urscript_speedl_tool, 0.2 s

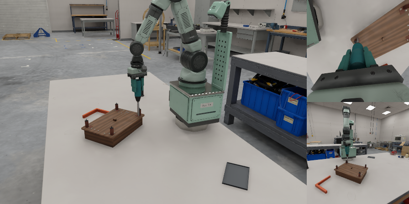R -83 429 1254, 1 100 0, -79 1 -61, 36. Camera 659, 0 37 93, 100 -1 0

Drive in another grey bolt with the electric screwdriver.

speedl(in_tool([-0.002, -0.003, 0.011, 0.00, 0.00, 0.00]), a=5)
rq_move(254)
